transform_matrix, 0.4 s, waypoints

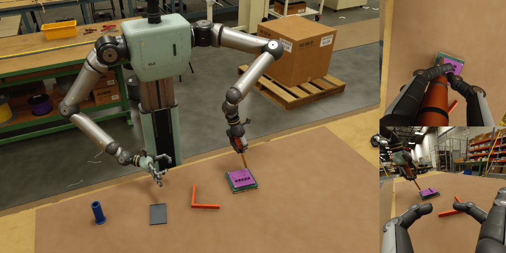R 413 -88 150, 57 82 -4, 82 -57 -1, 36, tips 0 -28 129, 23 103 129, 0 26 131, -23 103 129. L 431 282 153, 25 18 -95, 94 18 28, 21, tips 0 15 144, 23 9 141, 0 -24 149, -23 4 143. Base. Camera 1501 -323 1190, -77 25 -59, 34 94 -5
right matrix: 0.026 0.820 0.572 0.413 0.025 -0.573 0.820 -0.088 0.999 -0.007 -0.036 0.150; gripper: 0.036; thumb: 0.000 -0.028 0.129; index: 0.023 0.103 0.129; middle: 0.000 0.026 0.131; ring: -0.023 0.103 0.129
left matrix: -0.220 0.944 0.247 0.431 0.968 0.180 0.176 0.282 0.121 0.278 -0.953 0.153; gripper: 0.021; thumb: 0.000 0.015 0.144; index: 0.023 0.009 0.141; middle: 0.000 -0.024 0.149; ring: -0.023 0.004 0.143
base: 0.000 0.000 0.000

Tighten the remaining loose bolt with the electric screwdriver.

right matrix: 0.026 0.820 0.572 0.412 0.024 -0.572 0.820 -0.088 0.999 -0.007 -0.035 0.150; middle: 0.000 0.026 0.130
left matrix: -0.220 0.944 0.246 0.432 0.968 0.179 0.175 0.281 0.121 0.277 -0.953 0.157; gripper: 0.006; thumb: 0.000 0.000 0.138; index: 0.023 0.010 0.141; middle: 0.000 0.006 0.136; ring: -0.023 0.002 0.145
